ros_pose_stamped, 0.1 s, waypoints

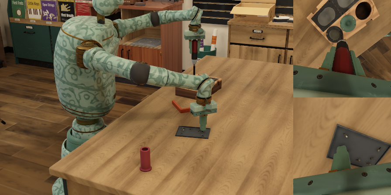R 620 -304 31, 0 1 -100, -90 -44 0, 0. L 573 289 219, 0 0 -100, -99 -17 0, 31. Base. Camera 593 -1972 855, -12 92 -38, 99 12 -3
right_pose: {position: {x: 0.6198, y: -0.3039, z: 0.0313}, orientation: {x: -0.848, y: 0.530, z: 0.004, w: 0.003}}
right_gripper: {position: 0.0000}
left_pose: {position: {x: 0.5732, y: 0.2887, z: 0.2188}, orientation: {x: 0.765, y: -0.644, z: -0.001, w: 0.000}}
left_gripper: {position: 0.0314}
base: {forward: 0.0000, left: 0.0000, turn_left: 0.000}

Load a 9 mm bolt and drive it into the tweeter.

right_pose: {position: {x: 0.6204, y: -0.3058, z: 0.0273}, orientation: {x: -0.850, y: 0.527, z: 0.005, w: 0.005}}
right_gripper: {position: 0.0001}
left_pose: {position: {x: 0.5723, y: 0.2887, z: 0.2190}, orientation: {x: 0.766, y: -0.643, z: -0.001, w: 0.000}}
left_gripper: {position: 0.0183}
base: {forward: 0.0001, left: 0.0006, turn_left: 0.001}
